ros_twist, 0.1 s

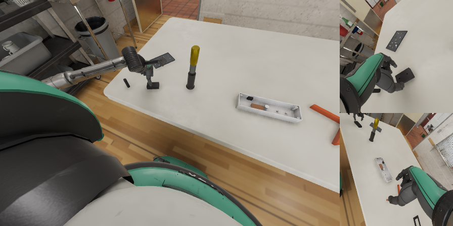R 400 -410 317, -1 1 -100, 76 65 0, 37, tips 15 11 124, 15 82 125, 6 43 74, -10 40 66, -22 39 60. L 480 341 60, 0 0 -100, -91 -41 0, 35, tips 15 -13 124, 15 -81 125, 6 -44 74, -10 -40 66, -21 -39 59. Base. Head 26 54. Camera 125 32 500, 41 25 -88, 43 -90 -6

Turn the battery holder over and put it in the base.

right_twist: {linear: {x: 0.000, y: 0.000, z: 0.000}, angular: {x: 0.00, y: 0.00, z: 0.00}}
right_gripper: {position: 0.037}
right_thumb: {thumb_x: 0.000, thumb_y: 0.000, thumb_z: 0.000}
right_index: {index_x: 0.000, index_y: 0.000, index_z: 0.000}
right_middle: {middle_x: 0.000, middle_y: 0.000, middle_z: 0.000}
right_ring: {ring_x: 0.000, ring_y: 0.000, ring_z: 0.000}
right_little: {little_x: 0.000, little_y: 0.000, little_z: 0.000}
left_twist: {linear: {x: -0.001, y: 0.005, z: -0.050}, angular: {x: 0.00, y: 0.00, z: 0.00}}
left_gripper: {position: 0.034}
left_thumb: {thumb_x: 0.000, thumb_y: 0.000, thumb_z: 0.000}
left_index: {index_x: 0.000, index_y: 0.000, index_z: 0.000}
left_middle: {middle_x: 0.000, middle_y: 0.000, middle_z: 0.000}
left_ring: {ring_x: 0.000, ring_y: 0.000, ring_z: 0.000}
left_little: {little_x: 0.000, little_y: 0.000, little_z: 0.000}
cmd_vel: {linear: {x: 0.000, y: 0.000}, angular: {z: 0.00}}
head: {pan: 0.00, tilt: 0.00}
